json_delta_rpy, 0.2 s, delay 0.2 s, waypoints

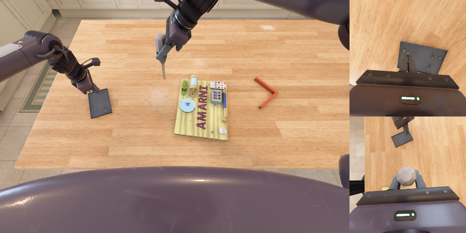R 566 50 270, 0 57 -82, 100 0 0, 34. L 573 366 47, 15 -9 -98, -90 -42 -10, 2. Base. Head 0 62. Camera 122 2 642, 46 0 -89, 0 -100 0

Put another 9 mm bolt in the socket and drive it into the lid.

{"right": {"position": {"x": 0.0, "y": -0.8, "z": 0.4}, "rotation": {"roll": 0.8, "pitch": 0.3, "yaw": 0.1}, "grip": 0.00}, "left": {"position": {"x": -9.9, "y": -137.3, "z": 10.3}, "rotation": {"roll": -27.7, "pitch": -22.1, "yaw": 19.3}, "grip": 0.00}, "base": {"forward": -0.1, "left": -0.4, "turn_left": 0.0}, "head": {"pan": 0.0, "tilt": -0.2}}
